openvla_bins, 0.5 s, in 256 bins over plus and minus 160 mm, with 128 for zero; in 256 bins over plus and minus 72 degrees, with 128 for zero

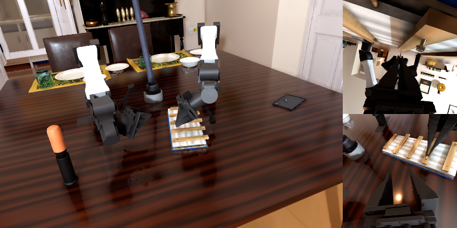R -102 -3 984, 68 13 72, 66 33 -67, 45. L 28 40 985, -81 54 23, 10 51 -85, 6. Camera 542, -7 -88 -46

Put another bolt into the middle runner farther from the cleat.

128 128 128 128 128 128 152 128 131 129 128 128 128 0
